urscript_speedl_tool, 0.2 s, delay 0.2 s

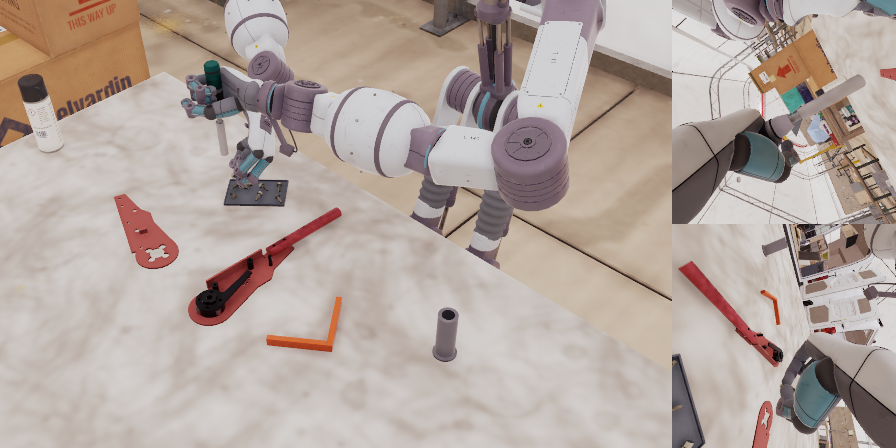R -256 1078 1377, -63 73 -27, 33 -7 -94, 0, tips 25 50 132, 27 68 135, 9 56 79. L -325 806 1279, -96 0 -28, 28 9 -95, 0, tips 47 -76 128, 29 -50 81, 8 -50 80. Base. Camera 1970, -2 66 75, 100 3 0

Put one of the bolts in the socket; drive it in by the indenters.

speedl(in_tool([-0.050, 0.048, -0.008, -0.48, -0.41, -0.28]), a=5) # right
rq_move(254) # right
set_thumb([0.000, 0.000, 0.000]) # right
set_index([0.000, 0.000, 0.000]) # right
set_middle([0.000, 0.000, 0.000]) # right
speedl(in_tool([0.000, 0.000, 0.000, 0.00, 0.00, 0.00]), a=5) # left
rq_move(255) # left
set_thumb([0.000, 0.000, 0.000]) # left
set_index([0.000, 0.000, 0.000]) # left
set_middle([0.000, 0.000, 0.000]) # left
set_base([0.000, 0.000, 0.00])
